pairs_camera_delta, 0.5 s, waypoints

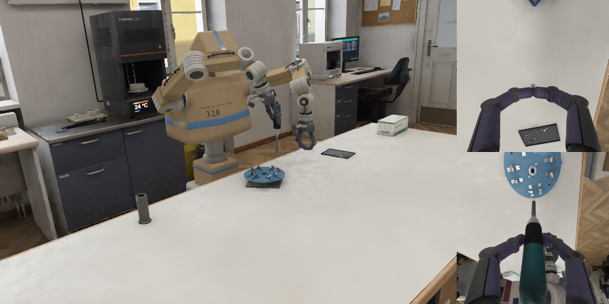R 207 -133 1589, 41 81 42, -33 -30 90, 24, tips 0 -19 145, 0 21 146. L 364 -9 1746, 6 95 30, -59 -21 78, 0, tips 0 7 129, 0 -6 130. Base. Camera 643, -7 -95 -31

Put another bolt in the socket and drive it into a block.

R: position x=+0 y=-1 z=+0 grip=-15 thumb thumb_x=+0 thumb_y=+29 thumb_z=-15 index index_x=+0 index_y=-39 index_z=-21 | L: position x=+0 y=+0 z=+0 rotation rx=+0.0 ry=+0.0 rz=-0.1 thumb thumb_x=+0 thumb_y=-2 thumb_z=-1 index index_x=+0 index_y=+3 index_z=-3 | base forward=+1 left=+101 turn_left=+0.1
